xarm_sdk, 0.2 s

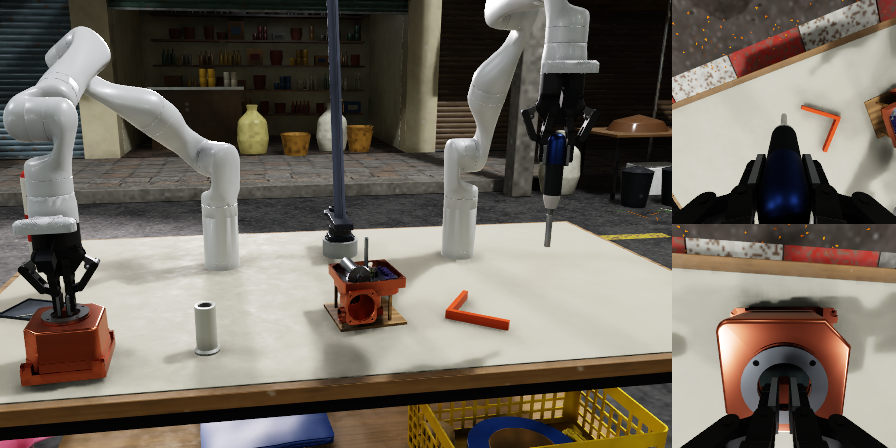R 581 -578 125, 0 0 -100, 6 -100 0, 7. L 591 301 368, 0 1 -100, -34 -94 -1, 32. Camera 1592 -265 513, -96 15 -25, 16 99 0
right.set_servo_cartesian([581.4, -578.4, 124.8, -179.9, 0.2, 3.7])
right.set_gripper_position(73)
left.set_servo_cartesian([591.4, 300.8, 367.7, -179.6, -0.1, -20.1])
left.set_gripper_position(318)

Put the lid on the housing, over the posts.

right.set_servo_cartesian([580.4, -572.2, 163.4, -180.3, 0.2, 5.5])
right.set_gripper_position(3)
left.set_servo_cartesian([591.2, 300.9, 368.8, -179.7, -0.1, -20.1])
left.set_gripper_position(221)
